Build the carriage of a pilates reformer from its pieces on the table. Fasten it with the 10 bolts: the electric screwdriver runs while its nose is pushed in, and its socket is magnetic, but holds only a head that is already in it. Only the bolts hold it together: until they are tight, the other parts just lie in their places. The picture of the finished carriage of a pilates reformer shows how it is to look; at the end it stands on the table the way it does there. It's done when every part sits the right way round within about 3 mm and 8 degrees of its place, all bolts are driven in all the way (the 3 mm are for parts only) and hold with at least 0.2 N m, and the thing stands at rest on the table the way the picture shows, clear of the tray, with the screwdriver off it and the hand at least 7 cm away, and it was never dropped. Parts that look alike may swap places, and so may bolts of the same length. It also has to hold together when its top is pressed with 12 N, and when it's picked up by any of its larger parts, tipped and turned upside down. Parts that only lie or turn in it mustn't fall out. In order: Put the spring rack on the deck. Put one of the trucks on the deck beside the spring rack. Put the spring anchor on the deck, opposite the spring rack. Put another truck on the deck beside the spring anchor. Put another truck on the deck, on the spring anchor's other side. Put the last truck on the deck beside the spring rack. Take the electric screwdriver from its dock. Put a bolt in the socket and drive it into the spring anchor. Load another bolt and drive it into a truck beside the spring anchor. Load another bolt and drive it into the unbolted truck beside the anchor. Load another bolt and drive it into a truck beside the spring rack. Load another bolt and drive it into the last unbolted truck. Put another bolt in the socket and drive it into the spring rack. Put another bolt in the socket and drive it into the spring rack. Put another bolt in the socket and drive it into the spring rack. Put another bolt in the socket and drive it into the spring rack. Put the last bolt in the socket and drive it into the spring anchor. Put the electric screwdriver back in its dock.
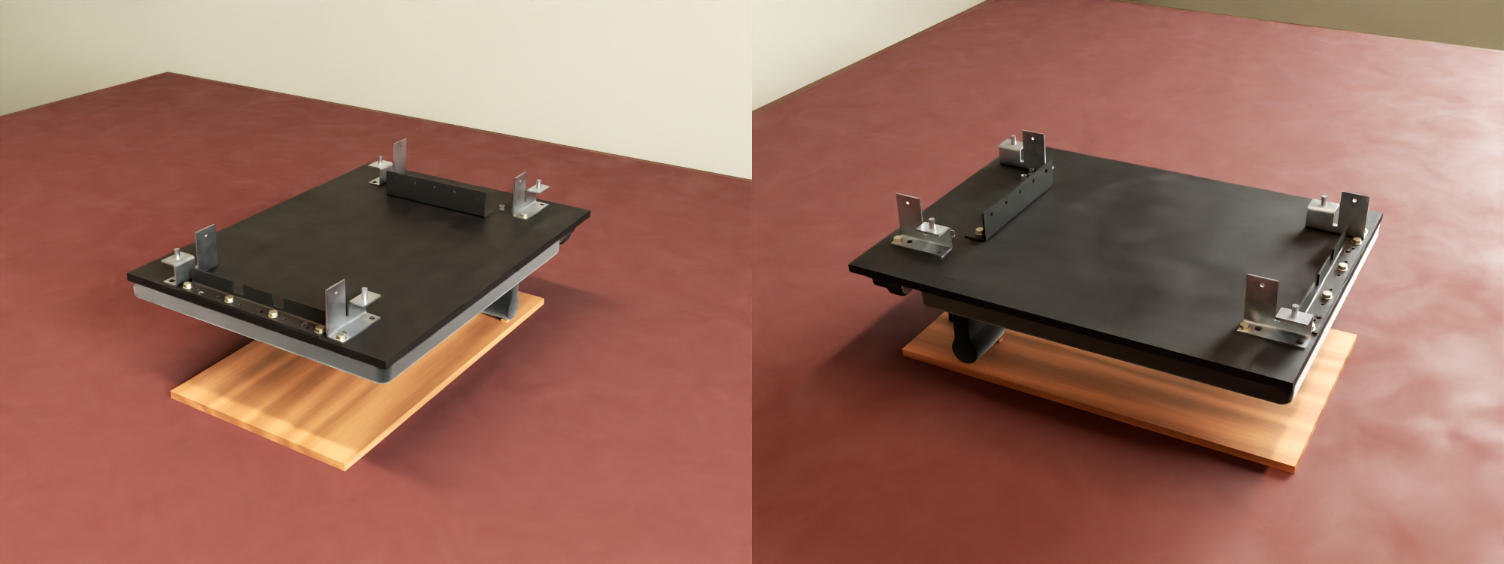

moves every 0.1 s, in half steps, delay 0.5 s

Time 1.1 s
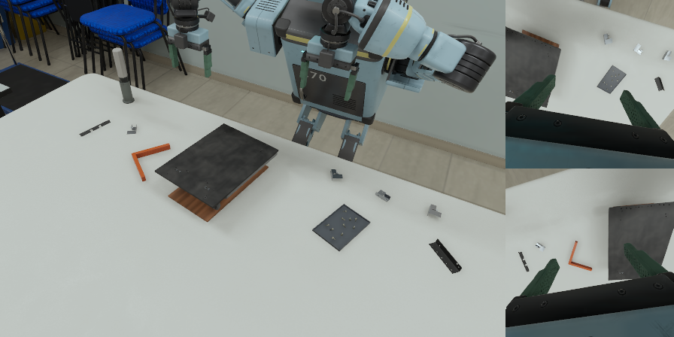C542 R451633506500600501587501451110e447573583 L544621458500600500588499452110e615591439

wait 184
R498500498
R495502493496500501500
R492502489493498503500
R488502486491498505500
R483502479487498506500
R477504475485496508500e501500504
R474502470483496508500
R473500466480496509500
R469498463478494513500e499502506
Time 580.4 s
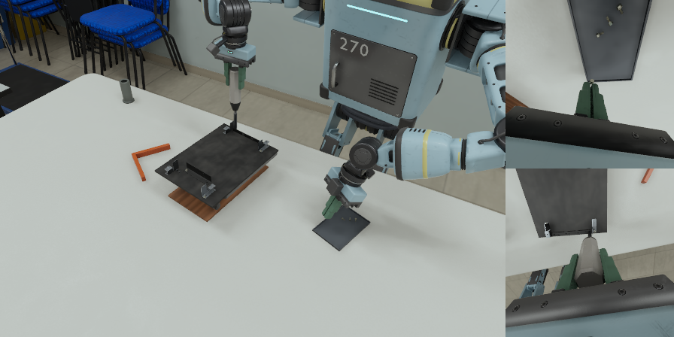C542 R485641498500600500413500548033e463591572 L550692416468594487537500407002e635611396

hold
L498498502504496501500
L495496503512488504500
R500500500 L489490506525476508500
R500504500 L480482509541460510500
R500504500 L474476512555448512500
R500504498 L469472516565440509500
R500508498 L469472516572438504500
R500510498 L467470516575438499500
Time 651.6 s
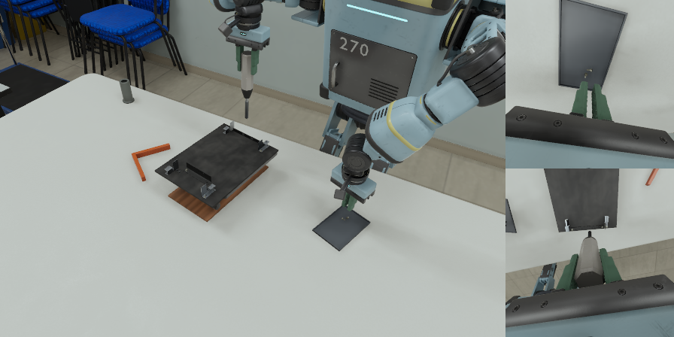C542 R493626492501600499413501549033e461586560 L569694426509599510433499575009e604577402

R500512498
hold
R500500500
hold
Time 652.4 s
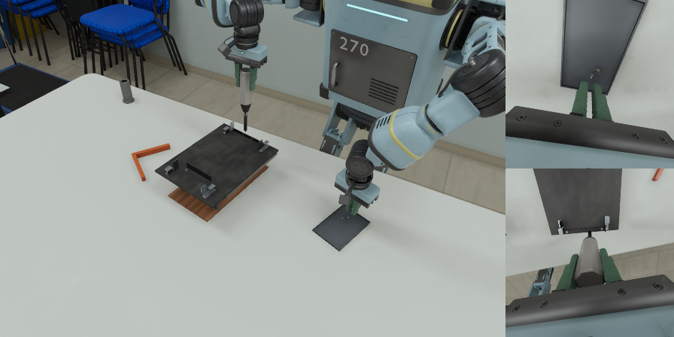C542 R493639493501600500413501549033e462591563 L572698426510599509433500574009e606581401

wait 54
R500498500 L500502500
R498502498500498500500 L500504500500498500500e505510495
R496504497 L500508502
L500514502500496500500e511522494
L498514500500494500500
R500498500 L500518500e511528495
L500520502500496500500
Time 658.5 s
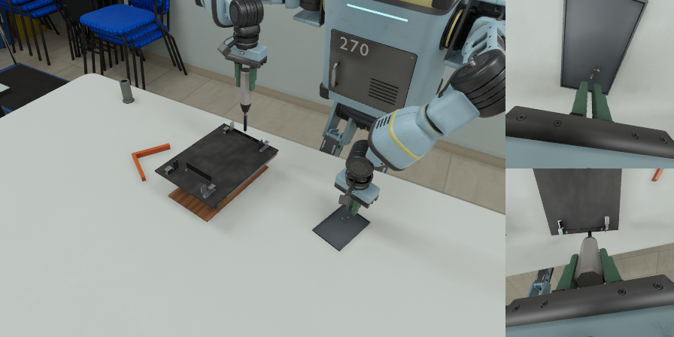C542 R493639493501600500413501549033e462591563 L572698426510599509433500574009e606581401

L500514500e511522495
L500508500
L502506500e515516496
hold
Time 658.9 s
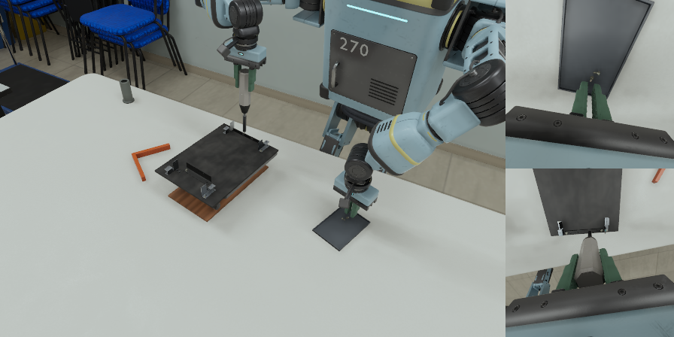C542 R492639492501600500412501548033e462591563 L572701426510599510430500572009e608585400

hold
hold
L500502500500500500491
hold
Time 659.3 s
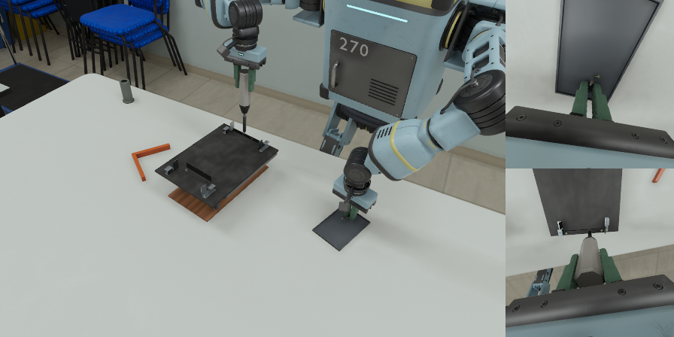C542 R492639492501600500412501548033e462591563 L572704426510599510429500571009e610590399

hold
hold
hold
hold
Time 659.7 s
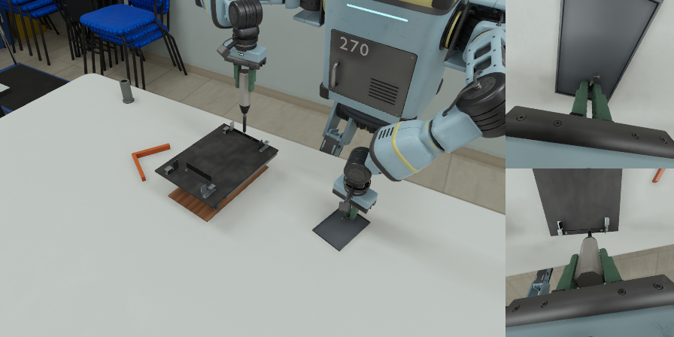C542 R492639493501600500412501548033e462591563 L572704426510599510429500571009e611591399

hold
hold
hold
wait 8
Le507506497
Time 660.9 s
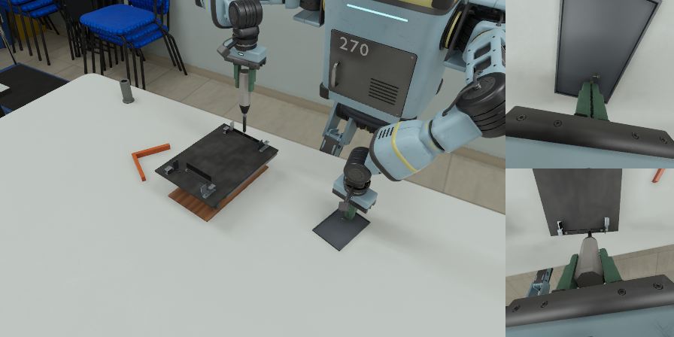C542 R492639493501600500412501548033e462591563 L571704426509599510429500571002e611591399

L502498500
R502498500 L502486500e521506493
R500500500 L500472500e532504488
L500464500e534500489
R500500502 L498460500e532496490
L498464500e525496494
R498500500 L502478502
L500490500e511504495
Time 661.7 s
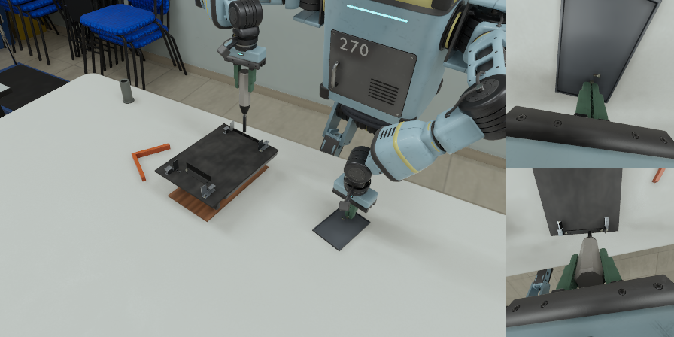C542 R492639492501600500412501548033e462591563 L572703426510599510429500571002e614592398

R500498498
L502500500
R502498500
R502500502
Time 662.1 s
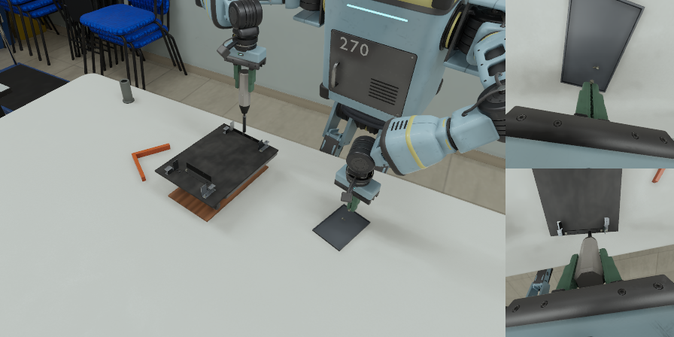C542 R492640493501600500412501548033e462591563 L571695426509599510429500571002e620592396

hold
R500500500
hold
hold
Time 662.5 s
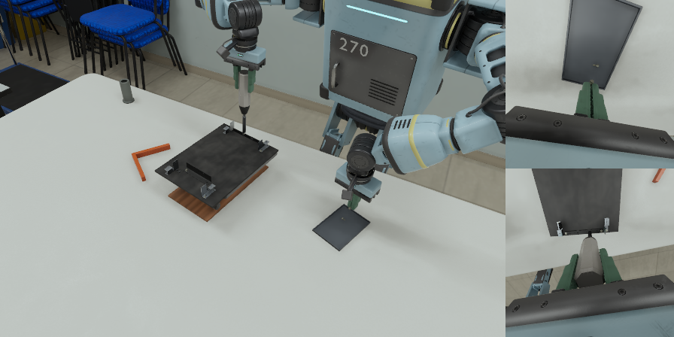C542 R492640492501600500412501548033e461592563 L571693426510599510429500571002e622592395

hold
hold
hold
hold
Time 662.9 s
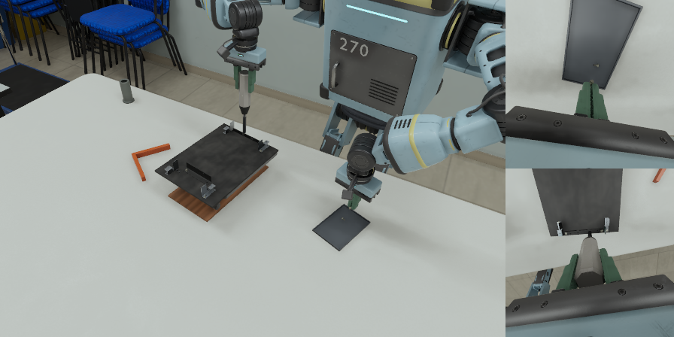C542 R492640493501600499412501548033e462592563 L572693426510599510429500571002e622592395

hold
L494498501503506505500
L486494502509516509500
R500500500 L474488500518530519500
R500502500 L460480500526544530500
R502504500502500502500 L449476501529554540500e547534495
R500504500 L445474502527558548500e555560500
R500504500 L443472502525558552500e555584508
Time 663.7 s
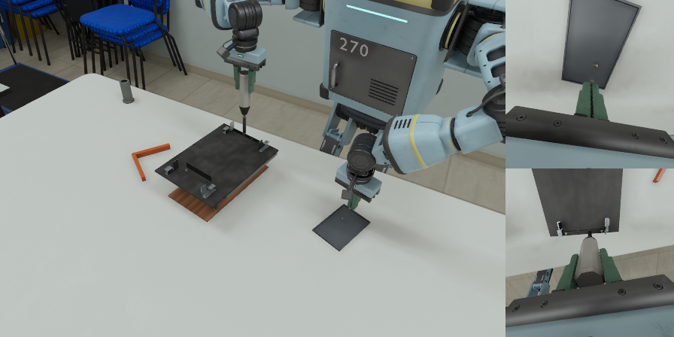C542 R492641492501600499412501548033e462592563 L571693426508599511431498572002e622592395

R498508500 L443472500520558557500e548598519
L443474500518556561500e536602527
R498508502 L446474498514548561500e518580529
R498510502 L448474499511544562500
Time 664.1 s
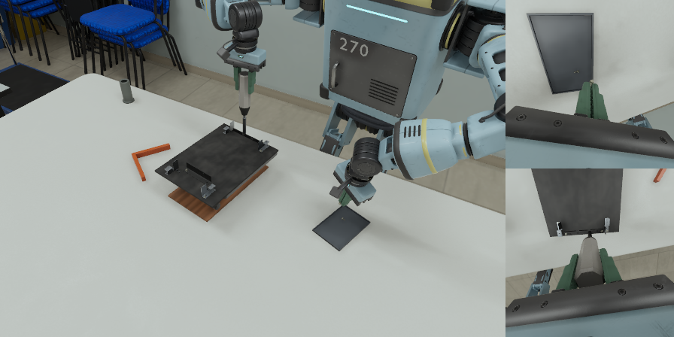C542 R492641492500600500412501548033e462592563 L563689427494596527459473587002e629596394

L444466498508544572500
R498508502 L441466502505542578500
L441464504501536575500
L444464508498528568500
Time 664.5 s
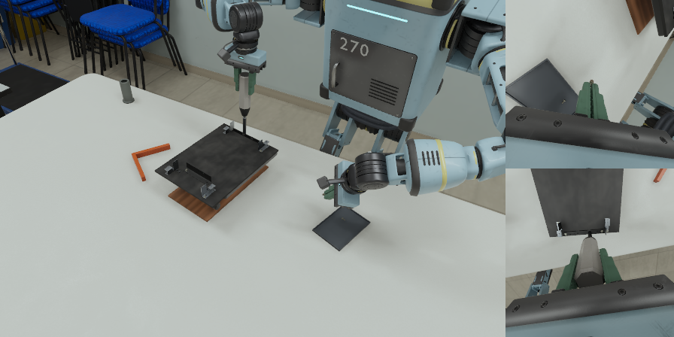C542 R492642492500600500412500548033e462592563 L550683426473582549515453587002e639616398

L451470515499518552500
L461476521499512534500
L473484518499506518500
L484490514
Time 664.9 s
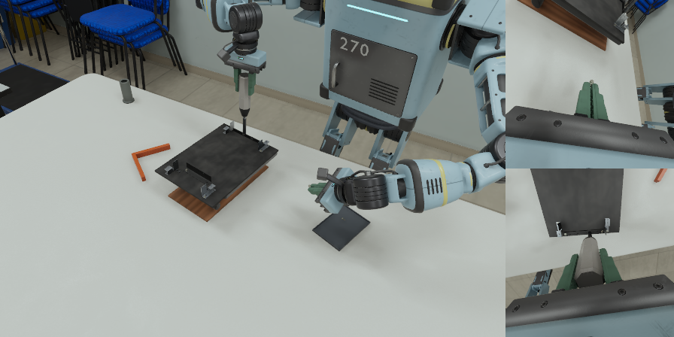C542 R492642492501600500412501548033e462592563 L538677426455559567563468571002e637628403

L493496509
hold
hold
hold
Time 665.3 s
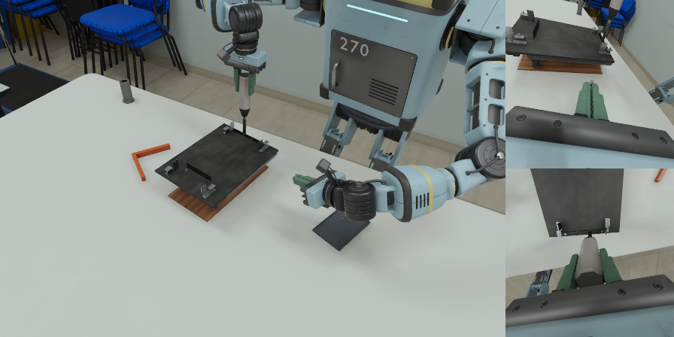C542 R492642492501600500412501548033e462592563 L528670429446539574580498559002e631635408

hold
hold
hold
hold
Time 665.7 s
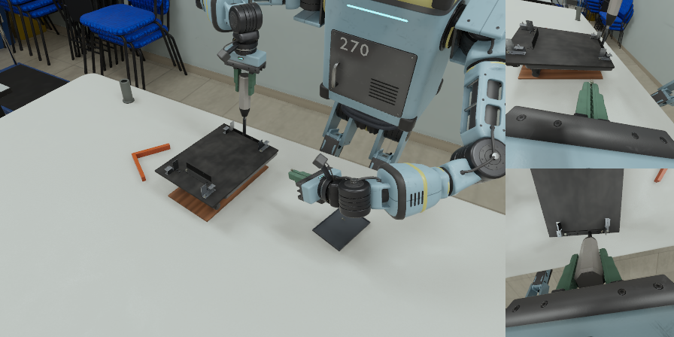C542 R492642492501600500412501548033e462592563 L526669431445538575581500559002e629635409

hold
hold
hold
hold
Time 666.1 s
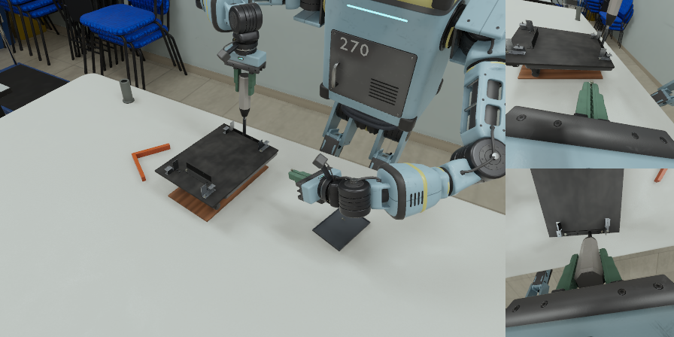C542 R492642492501600500412501548033e462592563 L526669431445538575581500559002e629635409

hold
hold
hold
hold
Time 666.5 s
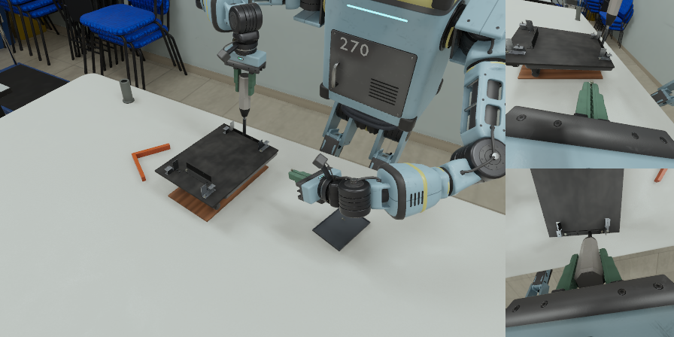C542 R492643492501600500412501548033e462592563 L526669431445538575581500559002e629635409

hold
hold
hold
hold
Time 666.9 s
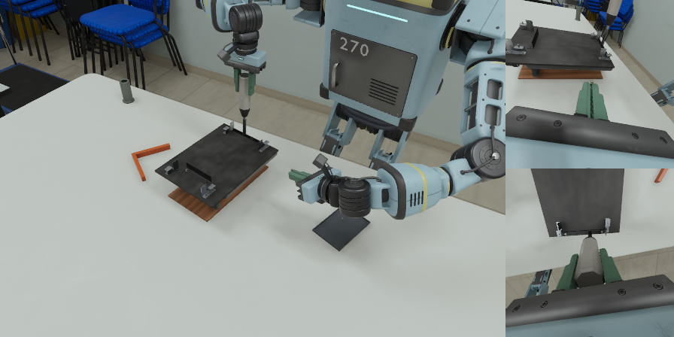C542 R492643492501600500412501547033e462592563 L526669431445538575581500559002e629635409

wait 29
R500502500
R500498500
R500498500500498500500
R500498500500494500500
R502494500500494500500
R502492500500494500500
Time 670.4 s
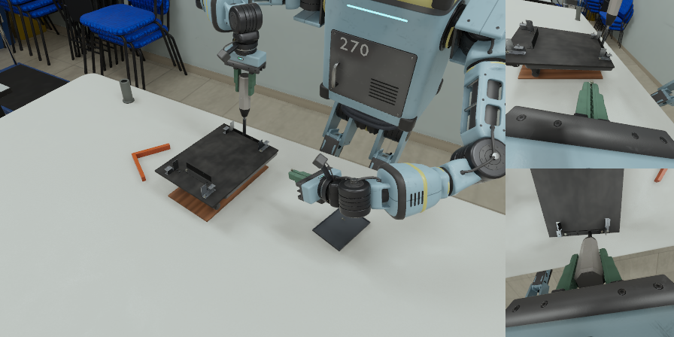C542 R492643492501600500412501548033e462592563 L526669431445538575581500559002e629635409

R500490500
R500488500500498500500
R500482500
R500470500
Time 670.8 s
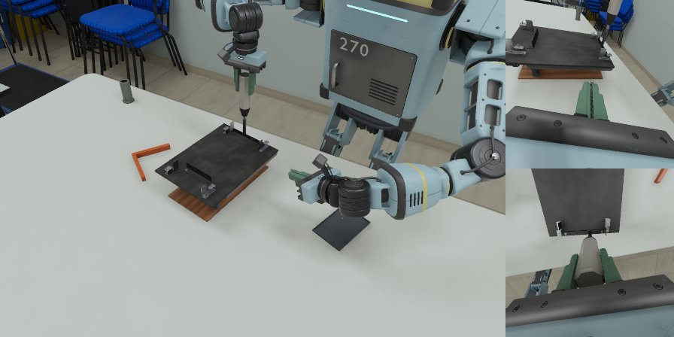C542 R492642492500600500411500546033e462592563 L526669431445538575581500559002e629635409

R502456500500502500500
R505442497500504500500e499472490
R507436491500506500500
R513446480500506500500
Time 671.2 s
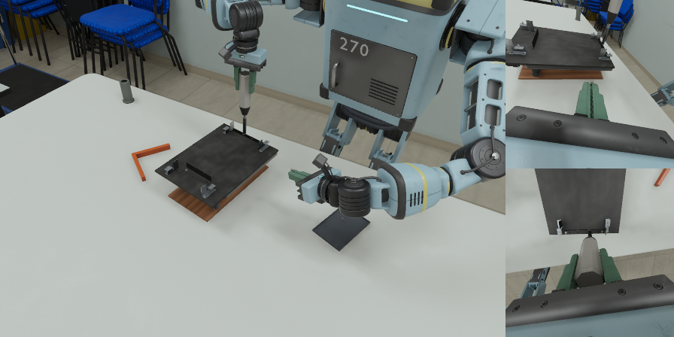C542 R492641492500600500410500544033e462592563 L526669431445538575581500559002e629635409

R519464464500504500500
R528476445
R539486429500502500500
R544494419
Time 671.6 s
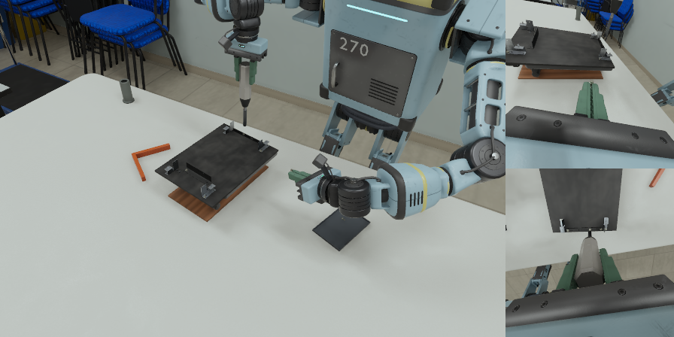C542 R493632492500600500411500545033e461588562 L526669431445538575581500559002e629635409

R546496416e520488404
R544498415
R544500415
R547500414
